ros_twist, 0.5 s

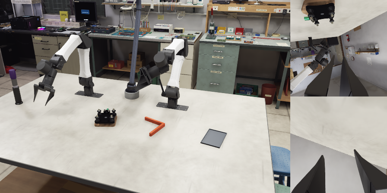R 455 -376 108, 72 -2 -69, -38 82 -42, 62. L 332 172 211, 44 -80 -41, 88 30 35, 18. Camera 1578 656 777, -86 -30 -41, -33 94 -1

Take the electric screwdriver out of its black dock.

right_twist: {linear: {x: -0.068, y: -0.195, z: 0.029}, angular: {x: 0.24, y: -0.48, z: -0.90}}
right_gripper: {position: 0.062}
left_twist: {linear: {x: 0.000, y: 0.000, z: 0.000}, angular: {x: 0.00, y: 0.00, z: 0.00}}
left_gripper: {position: 0.018}
